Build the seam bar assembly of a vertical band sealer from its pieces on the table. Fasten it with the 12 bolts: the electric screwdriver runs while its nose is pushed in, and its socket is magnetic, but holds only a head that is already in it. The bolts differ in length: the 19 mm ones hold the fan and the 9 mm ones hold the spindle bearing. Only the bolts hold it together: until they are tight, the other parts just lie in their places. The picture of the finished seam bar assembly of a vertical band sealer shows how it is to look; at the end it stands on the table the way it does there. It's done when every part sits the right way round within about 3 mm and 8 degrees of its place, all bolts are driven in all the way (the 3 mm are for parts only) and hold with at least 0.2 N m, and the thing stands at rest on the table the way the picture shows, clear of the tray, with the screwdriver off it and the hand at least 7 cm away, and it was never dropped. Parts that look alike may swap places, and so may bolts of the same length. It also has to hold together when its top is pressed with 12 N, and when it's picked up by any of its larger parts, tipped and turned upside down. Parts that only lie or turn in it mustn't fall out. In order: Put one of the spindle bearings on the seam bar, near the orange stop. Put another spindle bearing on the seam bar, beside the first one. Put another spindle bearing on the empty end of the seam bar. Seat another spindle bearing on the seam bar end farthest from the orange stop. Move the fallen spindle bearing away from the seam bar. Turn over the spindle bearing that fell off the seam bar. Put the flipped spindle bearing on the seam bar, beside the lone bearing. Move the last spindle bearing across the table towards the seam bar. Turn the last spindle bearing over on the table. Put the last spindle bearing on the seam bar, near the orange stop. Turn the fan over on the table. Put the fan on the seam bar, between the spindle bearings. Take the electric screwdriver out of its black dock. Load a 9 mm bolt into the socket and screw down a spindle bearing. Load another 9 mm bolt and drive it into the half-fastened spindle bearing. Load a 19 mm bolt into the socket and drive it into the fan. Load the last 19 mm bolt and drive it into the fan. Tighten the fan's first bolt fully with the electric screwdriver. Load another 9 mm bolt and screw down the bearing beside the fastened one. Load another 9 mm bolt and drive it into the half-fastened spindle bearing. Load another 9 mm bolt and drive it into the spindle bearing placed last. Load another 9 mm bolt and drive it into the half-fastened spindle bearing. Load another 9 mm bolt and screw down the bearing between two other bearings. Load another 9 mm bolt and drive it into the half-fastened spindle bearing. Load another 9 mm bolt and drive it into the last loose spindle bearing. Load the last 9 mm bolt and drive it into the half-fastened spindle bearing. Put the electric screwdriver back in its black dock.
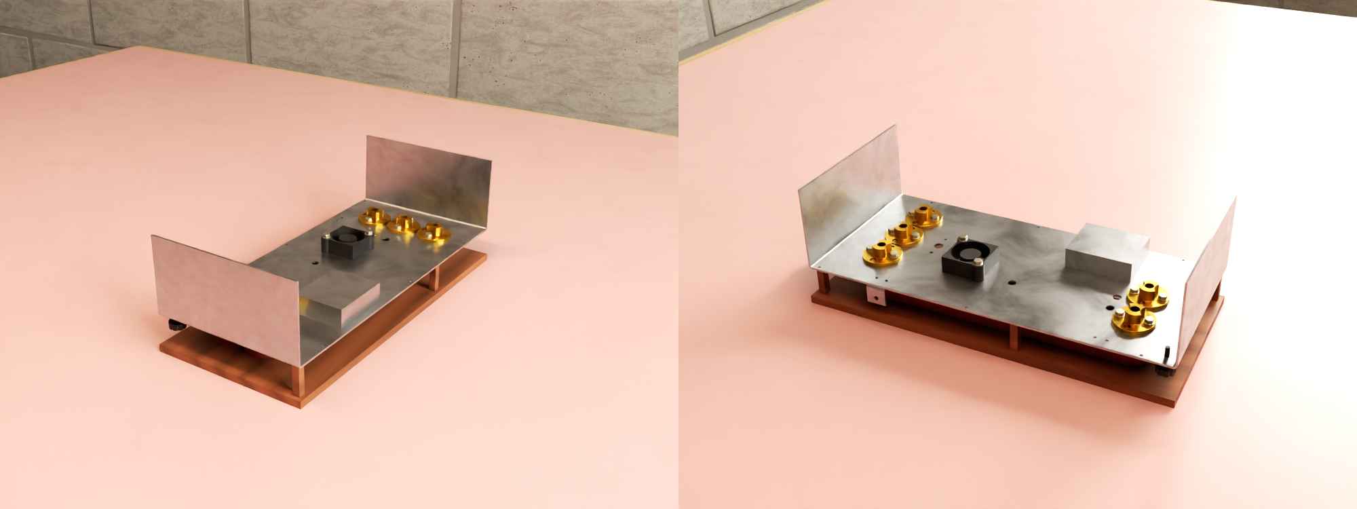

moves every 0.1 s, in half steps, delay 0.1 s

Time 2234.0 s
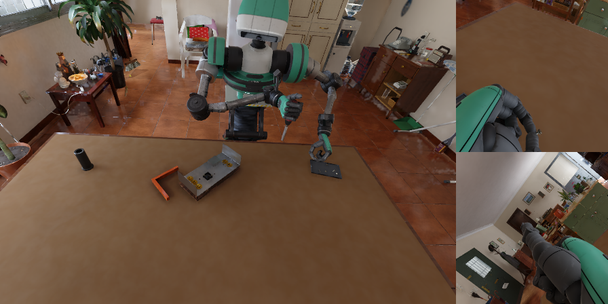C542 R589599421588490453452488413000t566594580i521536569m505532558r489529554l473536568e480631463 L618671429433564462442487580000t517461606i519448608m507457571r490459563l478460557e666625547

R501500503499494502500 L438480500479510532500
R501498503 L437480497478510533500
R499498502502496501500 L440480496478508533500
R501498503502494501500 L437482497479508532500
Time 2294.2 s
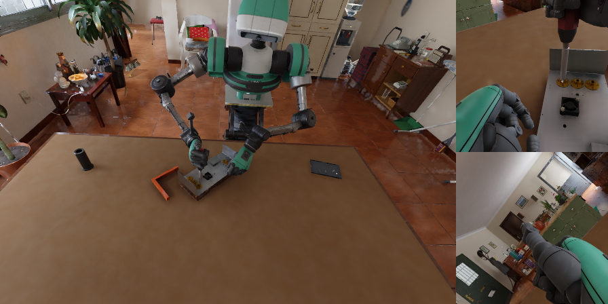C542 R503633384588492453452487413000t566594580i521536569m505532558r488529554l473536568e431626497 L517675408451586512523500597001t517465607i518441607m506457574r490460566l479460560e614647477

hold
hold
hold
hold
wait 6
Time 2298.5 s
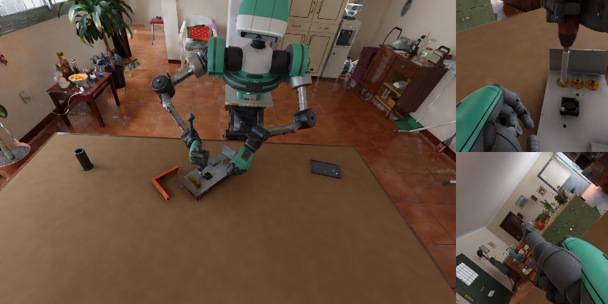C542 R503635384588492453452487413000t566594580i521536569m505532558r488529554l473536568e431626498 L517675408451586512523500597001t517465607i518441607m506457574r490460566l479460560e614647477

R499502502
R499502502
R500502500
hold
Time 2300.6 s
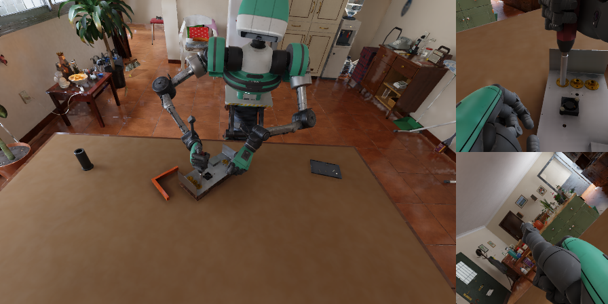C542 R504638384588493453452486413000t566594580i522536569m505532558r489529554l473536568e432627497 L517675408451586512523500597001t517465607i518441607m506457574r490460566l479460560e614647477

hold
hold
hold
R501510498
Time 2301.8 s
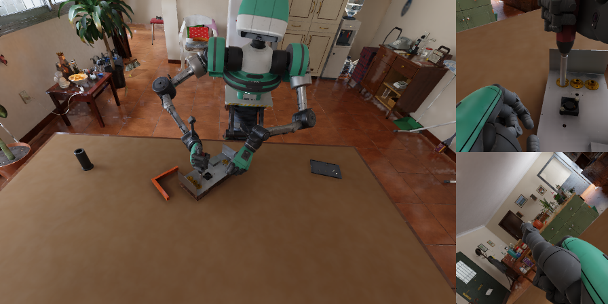C542 R504638383588493453453486413000t566594580i522536569m505532558r489529554l473536567e432628497 L517675408451586512523500597001t517465607i518441607m506457574r490460566l479460560e614647477

hold
hold
hold
hold
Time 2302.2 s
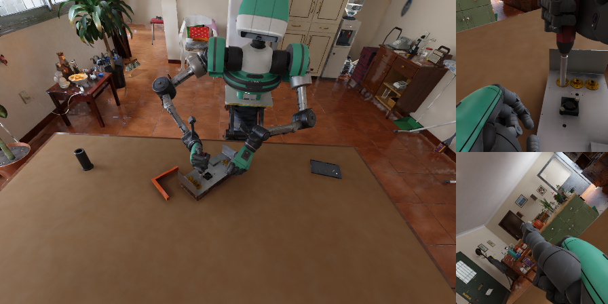C542 R504639384588493453453486413000t566594580i522536569m505532558r489529554l473536567e432628497 L517675408451586512523500597001t517465607i518441607m506457574r490460566l479460560e614647477

hold
hold
R500510500
hold
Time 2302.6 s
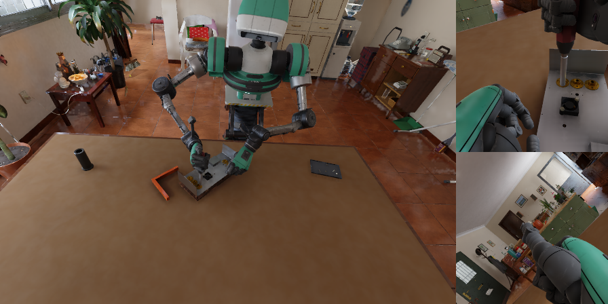C542 R504639384588493453453486413000t566594580i522536569m505532558r489529554l473536567e432628497 L517675408451586512523500597001t517465607i518441607m506457574r490460566l479460560e614647477

hold
hold
hold
hold
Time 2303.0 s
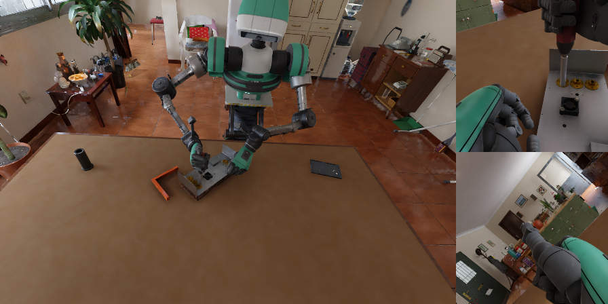C542 R504639384588493453453486413000t566594580i522536569m505532558r489529554l473536567e432628497 L517675408451586512523500597001t517465607i518441607m506457574r490460566l479460560e614647477

R502508501
hold
hold
hold
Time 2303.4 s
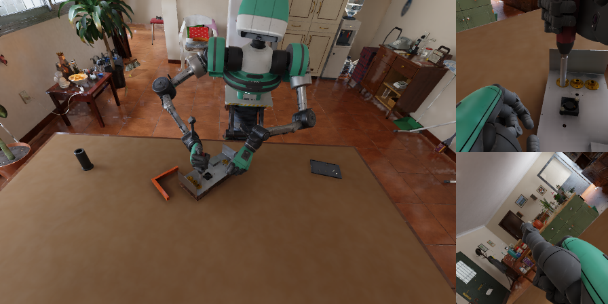C542 R504639384588493453453486413000t566594580i522536569m505532558r489529554l473536567e432628497 L517675408451586512523500597001t517465607i518441607m506457574r490460566l479460560e614647477

hold
hold
hold
hold
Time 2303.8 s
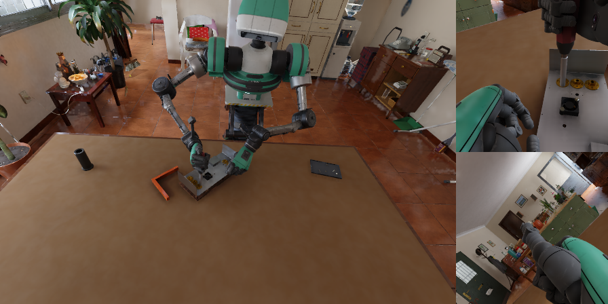C542 R504639384588493453453486413000t566594580i522536569m505532558r489529554l473536567e432628497 L517675408451586512523500597001t517465607i518441607m506457574r490460566l479460560e614647477

Rr500502497l500501497
Ri500501495
hold
hold
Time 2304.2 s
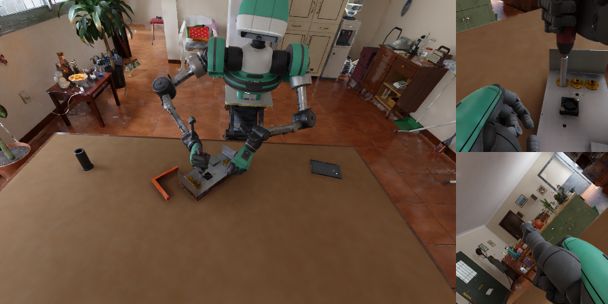C542 R504639384588493453453486413000t566594580i521536568m505532558r489529554l473536567e432628497 L517675408451586512523500597001t517465607i518441607m506457574r490460566l479460560e614647477

hold
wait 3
R500504500
R497498501
R496492502
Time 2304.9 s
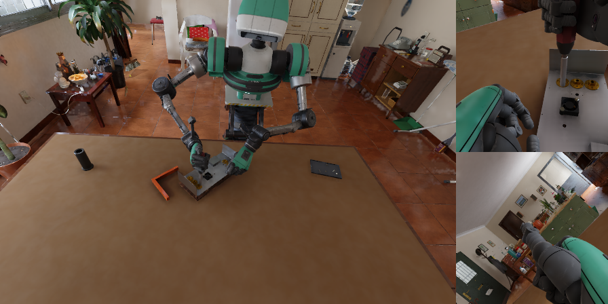C542 R504639384588493453453486413000t566594580i521536568m505532558r489529554l473536567e432628497 L517675408451586512523500597001t517465607i518441607m506457574r490460566l479460560e614647477

R496486502
R498478503
R501468503e493486500
R501478503
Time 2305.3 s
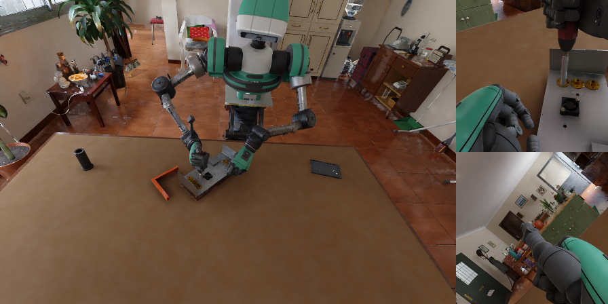C542 R503636384588492453452487413000t566594580i521536568m505532558r489529554l473536567e431627498 L517675408451586512523500597001t517465607i518441607m506457574r490460566l479460560e614647477

hold
hold
hold
hold
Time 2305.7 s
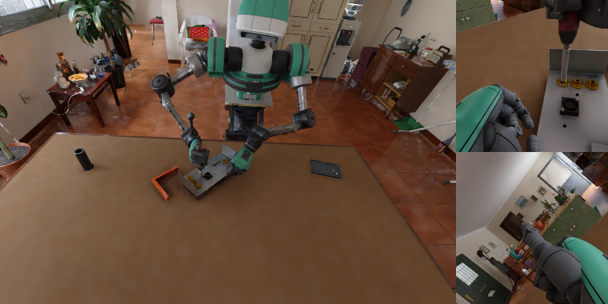C542 R503634384588492453452487413000t566594580i521536568m505532558r489529554l473536567e431625497 L517675408451586512523500597001t517465607i518441607m506457574r490460566l479460560e614647477

hold
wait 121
R502494501 L508496503500498500500
R500478500 L531488508506490506500
R500460500 L559478515510482514500t500501500i500499500
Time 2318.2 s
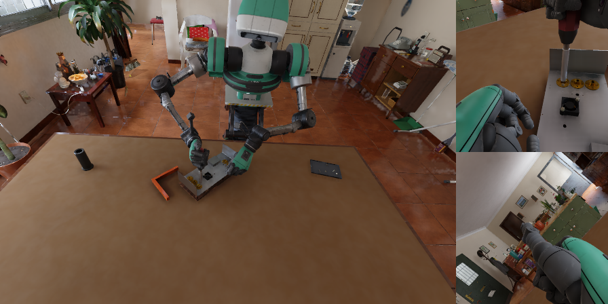C542 R503634384588492453452487413000t566594580i521536568m505532558r489529554l473536567e431625497 L517675408451586512523500597001t517465607i518441607m506457574r490460566l479460560e614647477

R502448501 L581470523514476519500
R508446506 L592466525517474521500
R526450512 L598464526520472520500e573506553
R547460519502502501500 L602464527519472518500
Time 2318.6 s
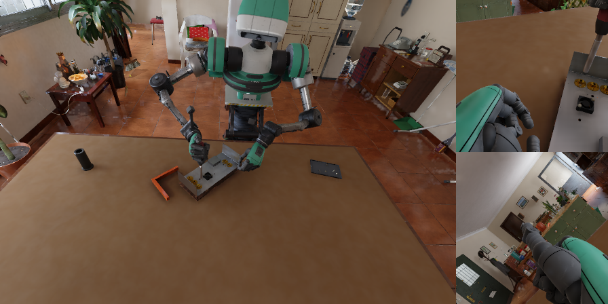C542 R504625384588491453452487413000t566594580i521536568m505532558r489529554l473536567e429623498 L531669412439579510508493599002t517466607i518440607m506457574r490460566l479460560e626649485

R564466526 L605468529520472513500
R571470530 L610474530521472512500
R573472531500502500500 L613482529521472509500e573480560
R572470529 L614488530520474506500
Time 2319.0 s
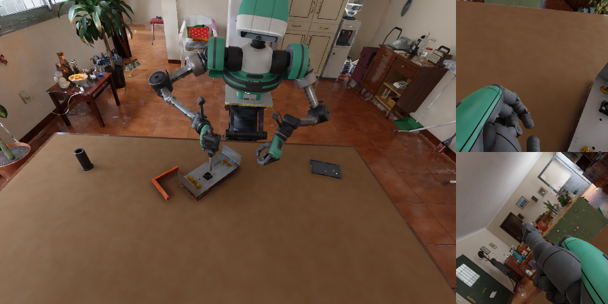C542 R515618389587492452452487413000t566594580i521536568m505532558r489529554l473536567e430620495 L552663417430571507490480597002t517466607i518440608m506457574r490460566l479460560e641648496

R572468529499502502500 L612494531521476502500
R576466531499502502500 L610496530520476499500
R576470531502502501500 L610498530517476497500e561452557
R574472530502502501500 L610498530516476494500
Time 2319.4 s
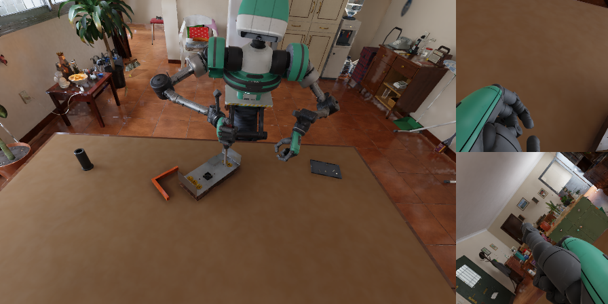C542 R529612395587491451450487414000t566594580i521536568m505532558r489529554l473536567e433621489 L574661423427568503473467590002t517466607i518440608m506457574r490460566l479460560e656640508

R573474531 L609500531516476491500
R574474533500502500500e542510458 L609500531515476488500
R574478533500502500500 L609502531514476486500e545412551
R576480534500502500500 L608504529512476482500
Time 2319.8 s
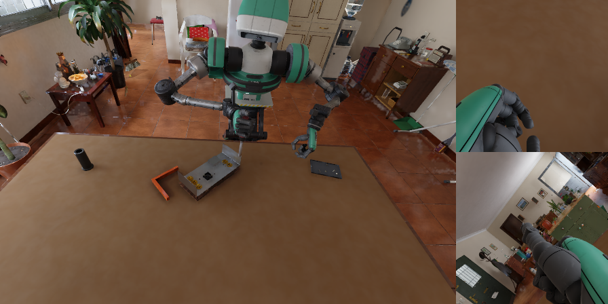C542 R544607401586492450449487415000t566594580i521536568m505532558r489529554l473536567e441624481 L596661429431572498456460581002t517466607i518440608m506457574r490460566l479460560e667627520

R576484534 L608512526510478478500e520452547
R579484533502502501500 L606522525508478474500
R578486530502504501500e571516458 L604536524508476474500
R577484532 L602544524504474472500
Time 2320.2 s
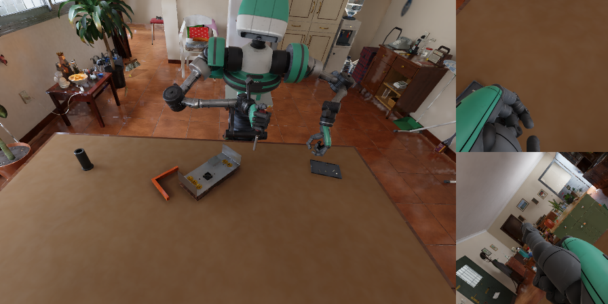C542 R557604407585491449448487415000t566594580i521536568m505532558r489529554l473536567e452628473 L615663434440580494441461571002t517466607i518440608m506457574r490460566l479460560e671617530

R576488534 L596550525501474469500
R576490534500502500500 L592554528499476466500
R576488534e583508473 L588552527497476465500
R574488533502502501500 L580552524498478467500
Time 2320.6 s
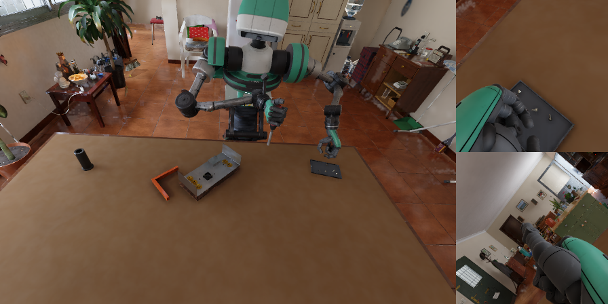C542 R575601414584491447446488417000t566594580i521536568m505532558r489529554l473536567e468631466 L637673439461591486422475557002t517466607i518440608m506457574r490460566l479460560e669621540

R563488528 L559548520498484474500
R551490522 L537542513499490483500
R527494510500502500500 L516524506
hold
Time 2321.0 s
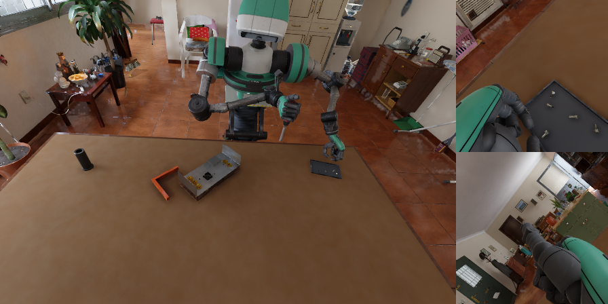C542 R588599420584492446445488417000t566594580i521536568m505532558r489529554l473536567e482632463 L650683443480596481413491548002t517466607i518440608m506457574r490460566l479460560e667622544

hold
hold
R499498502
hold
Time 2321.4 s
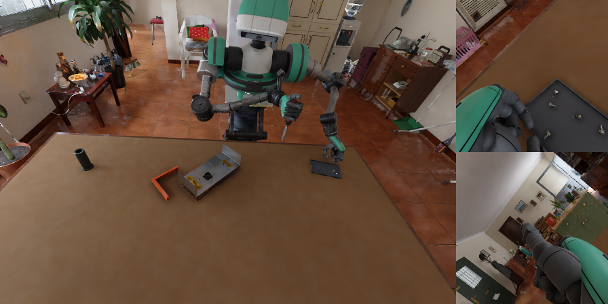C542 R589599420583491446445488417000t566594580i521536568m505532558r489529554l473536567e484632463 L650684443481596481412492547002t517466607i518440608m506457574r490460566l479460560e667622543

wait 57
L498506499500496500500
L498518496498494499500
L496524495497492498500
L494522494498492496500
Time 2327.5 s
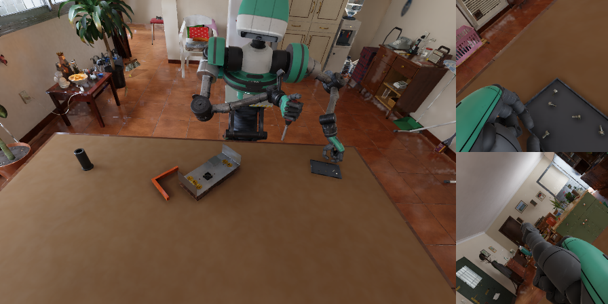C542 R589599420583491446445488417000t566594580i521536568m505532558r489529554l473536567e484632463 L650686443481596481411492546002t517466607i518440608m506457574r490460566l479460560e668623542

L493516493499492497500
L493512493499492497500
L494510494498494499500
L499508497
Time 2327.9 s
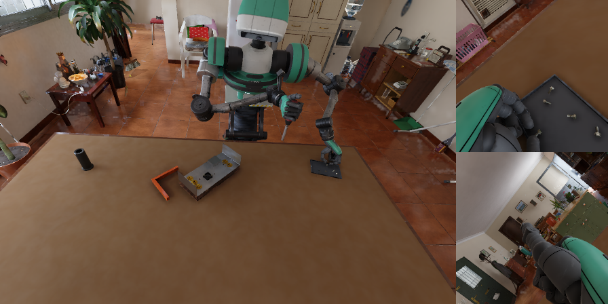C542 R589599420583491445445488417000t566594580i521536568m505532558r489529554l473536567e484632463 L649690441485597479409494541002t517466607i518440608m506457574r490460566l479460560e667625539

L500506500
L500504500
L499504502
hold
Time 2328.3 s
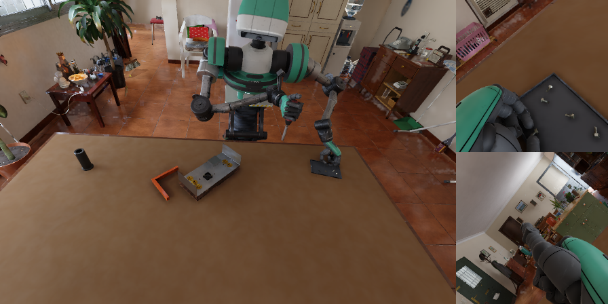C542 R589599420583491446445488417000t566594580i521536568m505532558r489529554l473536567e484632463 L649691441485596478408495540002t517466607i518440607m506457574r490460566l479460560e667626538

L499502502
hold
Li499500501
hold
Lt501500500
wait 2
Li500500501
hold
L499504502
L496506502t499500500
hold
Li499499502
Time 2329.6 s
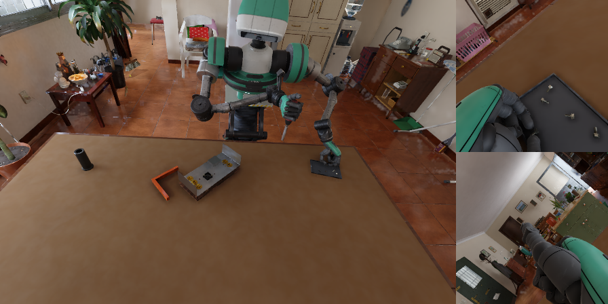C542 R589599420583491446445488417000t566594580i521536568m505532558r489529554l473536567e484632463 L649691441485596478408495540002t518466606i518441607m506457574r490460566l479460560e667626538

Lt500499500i499500501
Lt500496500i500504501
hold
Lt500497500i500505500
Lt500498500i500505500
hold
